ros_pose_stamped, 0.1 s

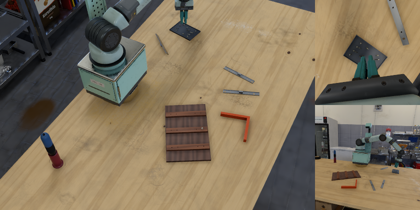R 74 537 73, 7 -20 -98, -82 -57 6, 9. Camera 917 -1001 1465, -37 53 -77, 86 51 -6
pose: {position: {x: 0.0742, y: 0.5372, z: 0.0733}, orientation: {x: 0.882, y: -0.460, z: 0.076, w: 0.072}}
gripper: {position: 0.0091}

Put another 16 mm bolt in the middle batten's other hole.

pose: {position: {x: 0.0395, y: 0.5672, z: 0.0593}, orientation: {x: 0.897, y: -0.439, z: 0.032, w: 0.052}}
gripper: {position: 0.0096}
